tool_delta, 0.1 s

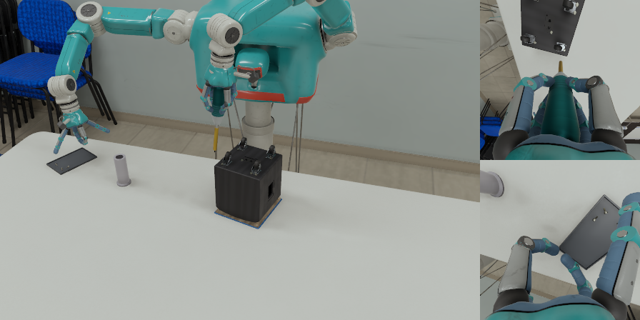R -555 853 1415, 19 97 -14, -60 23 77, 8, tips 0 -11 111, 96 0 108, 0 11 111, -96 0 109. L -64 581 1152, -11 99 4, 49 9 -87, 26, tips 0 20 122, 20 0 122, 0 -20 122, -21 0 122. Base. Camera 1693, -1 55 84, 100 1 0

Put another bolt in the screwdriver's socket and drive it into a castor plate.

R534521508490504533501t500501500i500500500m500500500r500500500 L503519487492507505485t501470480i458502462m502540468r540503467 B500500500
